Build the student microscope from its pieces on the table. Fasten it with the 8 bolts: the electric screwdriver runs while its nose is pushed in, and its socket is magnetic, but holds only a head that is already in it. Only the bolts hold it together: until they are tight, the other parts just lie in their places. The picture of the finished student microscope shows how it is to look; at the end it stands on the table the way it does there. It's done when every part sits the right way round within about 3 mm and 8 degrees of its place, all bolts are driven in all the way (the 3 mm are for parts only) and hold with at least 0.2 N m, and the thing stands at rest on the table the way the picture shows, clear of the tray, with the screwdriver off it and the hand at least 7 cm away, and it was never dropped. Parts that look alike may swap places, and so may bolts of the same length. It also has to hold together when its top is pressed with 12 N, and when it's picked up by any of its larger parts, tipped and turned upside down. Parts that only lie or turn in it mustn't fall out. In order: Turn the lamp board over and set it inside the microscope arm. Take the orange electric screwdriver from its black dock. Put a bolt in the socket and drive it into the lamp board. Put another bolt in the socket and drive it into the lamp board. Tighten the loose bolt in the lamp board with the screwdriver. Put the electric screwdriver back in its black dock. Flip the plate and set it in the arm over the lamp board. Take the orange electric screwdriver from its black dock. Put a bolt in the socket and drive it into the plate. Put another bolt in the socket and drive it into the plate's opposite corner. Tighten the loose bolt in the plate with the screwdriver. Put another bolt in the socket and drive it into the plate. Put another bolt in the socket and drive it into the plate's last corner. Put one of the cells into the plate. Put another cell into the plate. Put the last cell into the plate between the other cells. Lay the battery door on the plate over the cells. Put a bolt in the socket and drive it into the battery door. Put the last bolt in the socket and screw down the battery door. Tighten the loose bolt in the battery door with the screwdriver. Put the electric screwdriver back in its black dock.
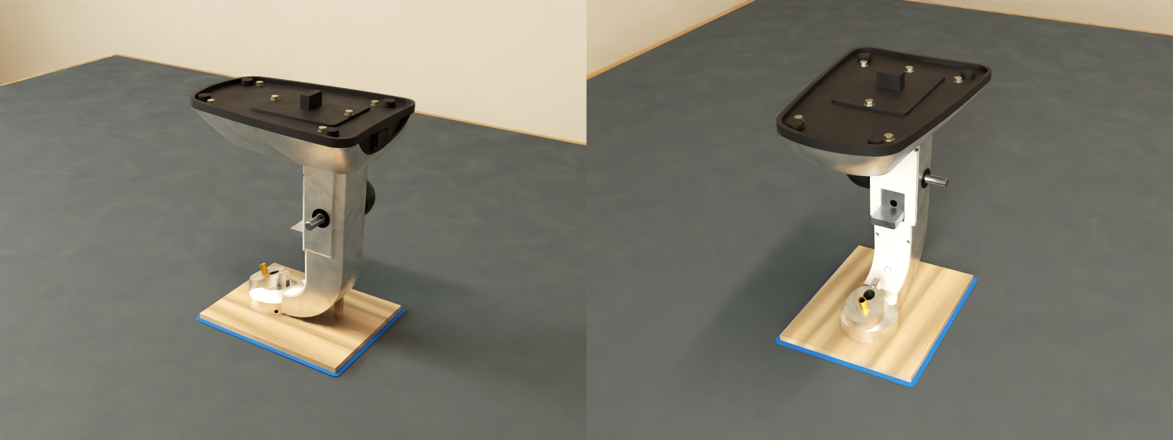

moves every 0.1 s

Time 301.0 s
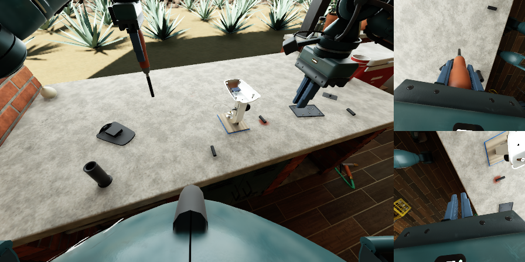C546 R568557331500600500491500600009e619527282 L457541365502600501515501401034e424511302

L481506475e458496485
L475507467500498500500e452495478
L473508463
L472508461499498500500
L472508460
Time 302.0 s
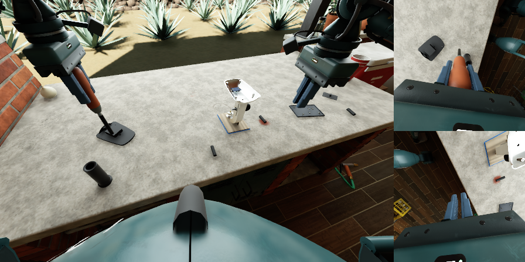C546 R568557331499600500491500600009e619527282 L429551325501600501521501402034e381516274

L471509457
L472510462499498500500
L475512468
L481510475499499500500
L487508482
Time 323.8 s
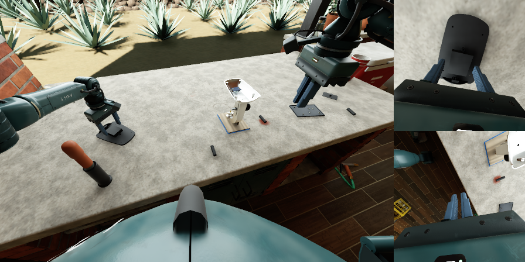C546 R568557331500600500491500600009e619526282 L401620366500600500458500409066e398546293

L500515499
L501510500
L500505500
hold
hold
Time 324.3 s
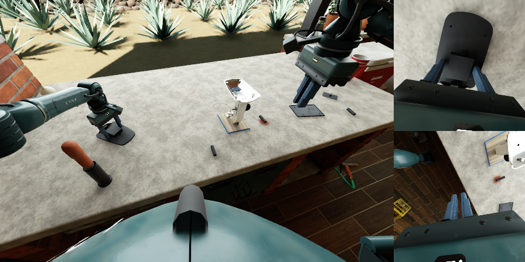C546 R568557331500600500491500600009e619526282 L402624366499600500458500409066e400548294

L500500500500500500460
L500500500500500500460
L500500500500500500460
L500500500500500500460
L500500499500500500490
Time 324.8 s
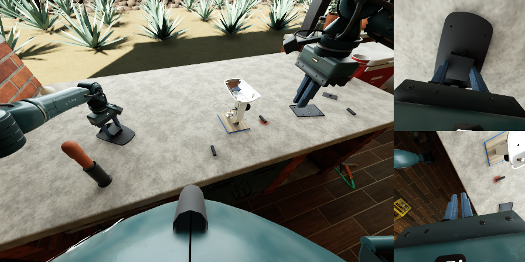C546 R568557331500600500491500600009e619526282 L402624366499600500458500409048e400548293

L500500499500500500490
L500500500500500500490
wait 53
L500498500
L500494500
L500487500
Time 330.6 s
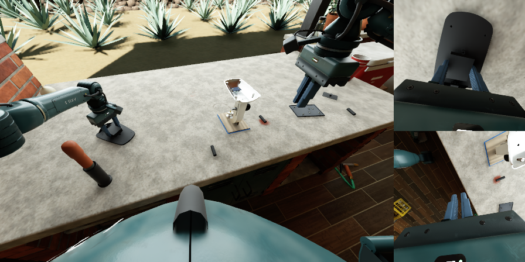C546 R568557331500600500491500600009e619526282 L402623366499600500458500409048e399547293

L500479500
L501469501
L501463500
L501462500
L500466500
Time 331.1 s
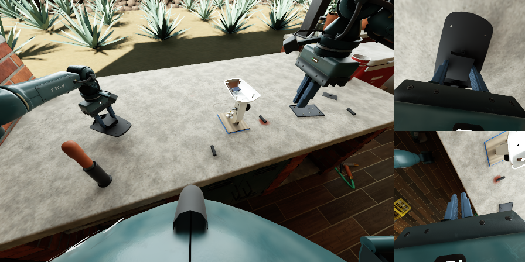C546 R568557331500600500491500600009e619526282 L402607366499600500458500409048e395540292

L500475500
L500485500
L500493501
L500498501
hold
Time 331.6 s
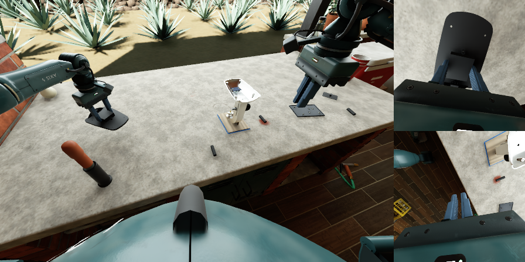C546 R568557331500600500491500600009e619526282 L402600366499600500458500409048e395537292

hold
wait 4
B500498502
B499493507
B498486513
B498480518
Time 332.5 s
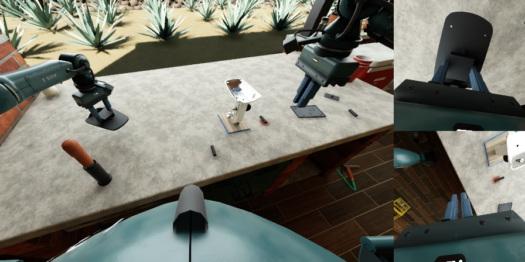C546 R568557331500600500491500600009e620526282 L402600366499600500458500409048e396537291

B498475523
B497470528
B497467531
B497464533
B497463534
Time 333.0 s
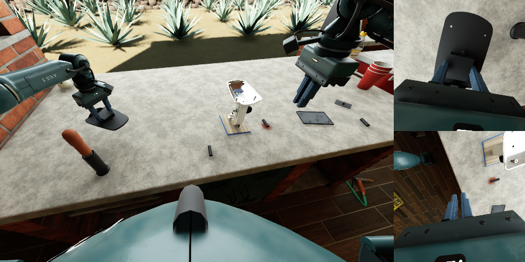C546 R568557331500600500491500600009e619526282 L402600366499600500458500409048e395537292

B497463535
B497464534
B497466532
B497469529
B497473526
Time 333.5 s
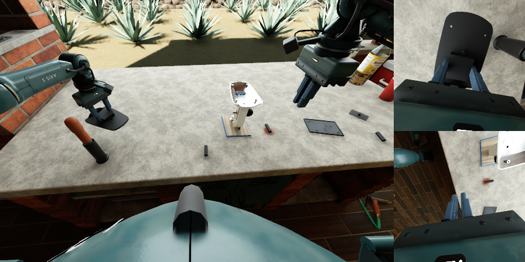C546 R568557331500600500491500600009e619526282 L402600366499600500458500409048e395537291

B498477521
B498483516
B499489510
hold
hold
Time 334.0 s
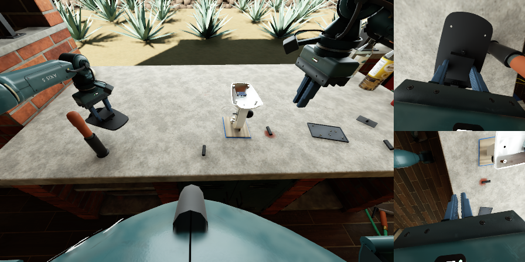C546 R568557331499600500491500600009e619526282 L402600366499600500458500409048e395537292

hold
hold
hold
hold
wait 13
R500500500500500500540
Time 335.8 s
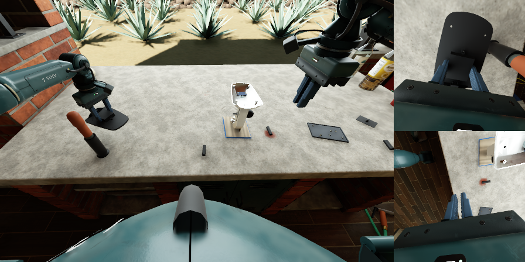C546 R568557331500600500491500600009e619526282 L402600366499600500458500409048e395537292

R497500500500500502540 L500496500500500499500
R492500500500500505540 L501491500500499497500
R484501500500501511540 L502483500500498493500
R476502500499501517540 L504476499500497489500
R466502501499501523540 L509470498500496485500
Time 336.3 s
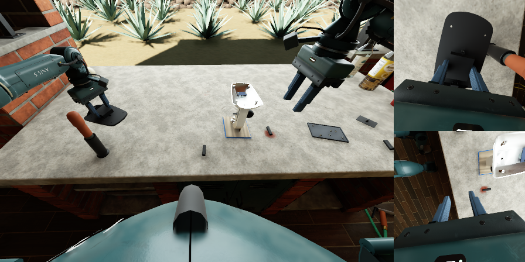C546 R564557331489599500492499600043e620528281 L403595366506600500460503409048e394535291

R459502502499501528540 L515469496500494483500
R455502503499501532540 L524472493499494481500
R454501504499501534540 L533476489499494479500
R453500504499501534536 L543483485498494479500
R452498503499501534500 L549489482498494478500
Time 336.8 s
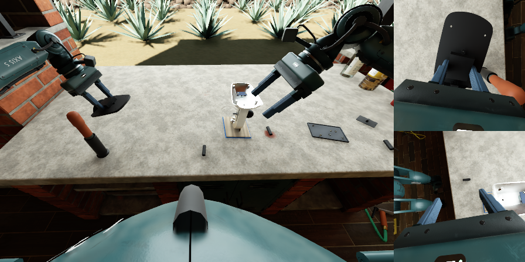C546 R539558333436576497494498600092e621537279 L417580362541591502474514405048e388535286

R453496502499501534500e499522498 L552494482497495478500
R454496502499500534500 L553496483497495478500
R456496502498500533500 L554495483496495479500
R458496502498501533500 L553493481496495479500
R464496501499501529500 L552493481496496478500e494513490
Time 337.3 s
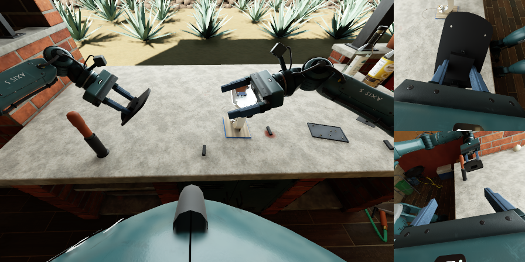C546 R516556333404527496496499600110e618552280 L444577353572570503489516402048e383542279

R472497501499501523500 L550494482496496478500
R481498501499500516500 L550493482496497478500
R489499501499500511500 L550490481495497478500
R495499501500500506500 L551486481495497478500
L551484481495497479500
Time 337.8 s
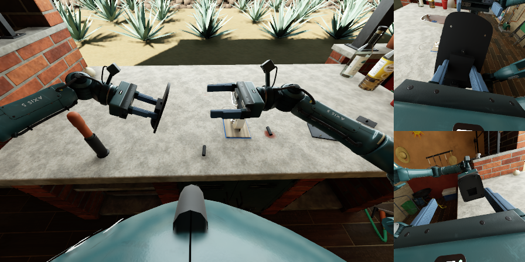C546 R507555334400501497497500600110e612564281 L468573344591541504499511401048e382551276

L548483482495498479500
L542482484495499480500
L536482486495499482500e510518503
L530484488496500485500
L522489492497500490500
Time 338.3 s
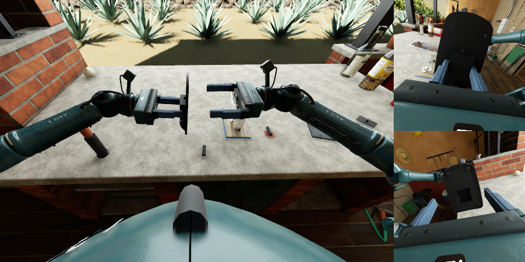C546 R507555334400500496496500600110e612564281 L492563336600506504504501400048e387561277

L513493495498500494500
L507496497
L502499498500500498500
hold
hold
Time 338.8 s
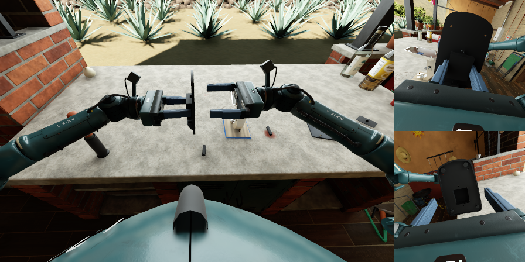C546 R507555334400500496496500600110e612564281 L495562334600500504504499400048e389564277

hold
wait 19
R497500500
R493499500
R486499500500499499500
R481499500
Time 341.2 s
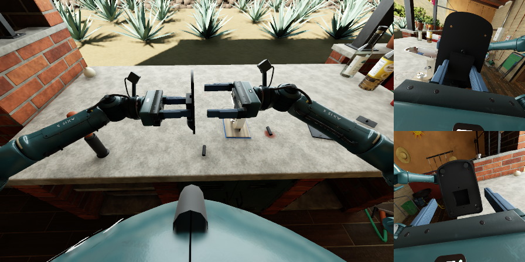C546 R504555334400501496496500600110e611564283 L495561334600500504504499400048e389564277

R479499500
R482499500500499500500
R487499500
R492501501
R496501500
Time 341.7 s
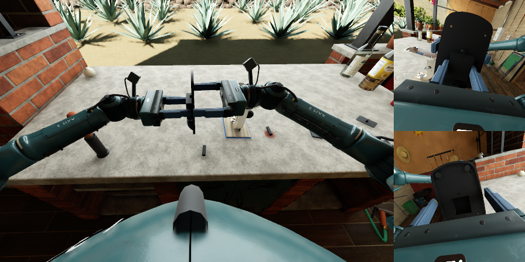C546 R496555334400501494494500600110e606565287 L495561334600500504504499400048e389564277

R499500500
hold
R500500500500500500460
R500500500500500500460
R500500500500500500460
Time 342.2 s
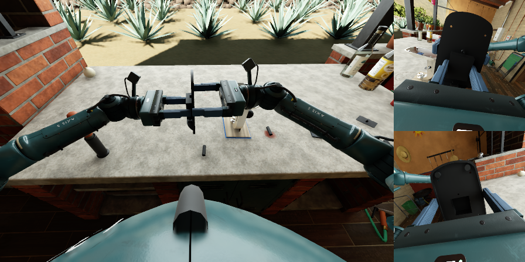C546 R496555334400501494494500600104e606565287 L495561334600500505505499400048e389564277

R500500500500500500490
R500500500500500500490
R500500500500500500490
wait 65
L500500500500500500519
hold
hold
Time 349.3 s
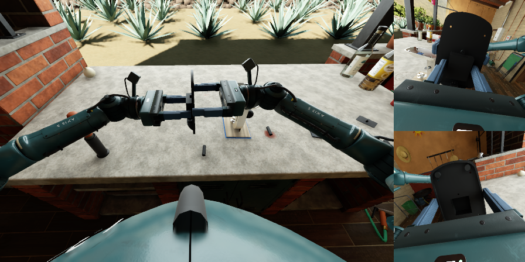C546 R496555334400501494494500600104e606565287 L495561334600500505505499400059e389564277

hold
hold
hold
R501500501499500499500
R504501503497501497500 L499500500
R508503506494501493500 L496500500
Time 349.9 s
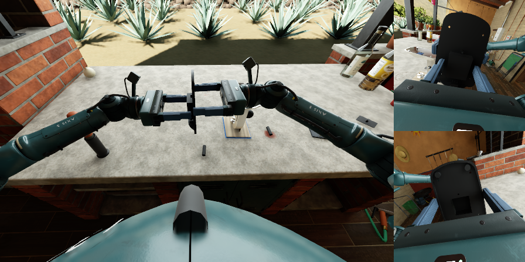C546 R496555334400503495495502600104e606564287 L495561334600500505505499400067e389564277

R514504510490501489500 L491499499
R519505514485502484500 L484499499500500501500
R525507519480504479500 L476500500500500503500
R530507522477506475500e506456509 L469501500500500507500
R534507523476509473500 L462502501501500511500
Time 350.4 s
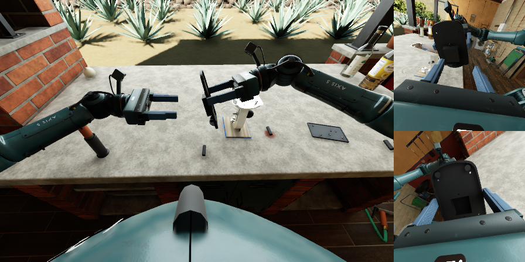C546 R509558344407537495508534594104e610548291 L483561334600507505505500400067e384561272

R536505523477512472500 L458502501501501516490
R536505523478514472500 L454503501501501522500
R536506523479517472500 L451504501500500526500
R536506523480519473500 L449506502500500529500
R537505523482520473500 L448506503501501530500e492470495
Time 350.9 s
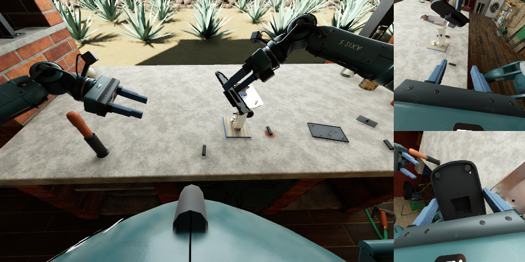C546 R528561356434575497554550567104e606529296 L458563334588547504504503400057e375545266

R537506523484521473500 L448506503501502530500
R537507524486523472500 L446505503500501530500
R537508524489525472500 L445504503500501530500
R536509523492525473500 L444502504500502530500
R533512521494524475500e475485511 L445502505500502530500
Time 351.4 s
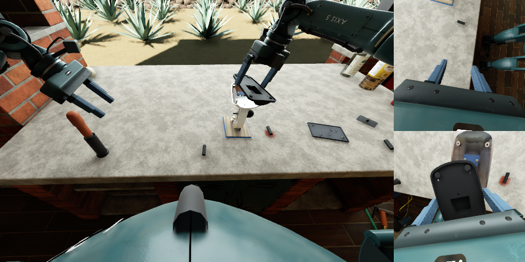C546 R545564367472596498591527530104e595518302 L433565336557582503500503400057e374535266

R528514518496521478500 L446502505500502530500
R522515514498517482500 L448501504499502529500
R515514510500513487500 L452501503499502527500
R509510506500508492500 L460500502499502523500
R505506503500503496500 L469501501500502517500
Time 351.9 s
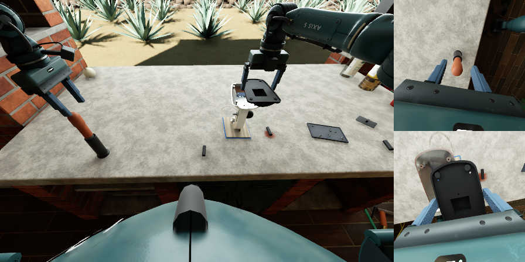C546 R556571375501600499600499501104e586517306 L405566337509600500496501400057e375530268

R501503501 L479501501500502512500
L488501500500501507500
R499500499500500500500 L495500500
L499501500500500501500
hold
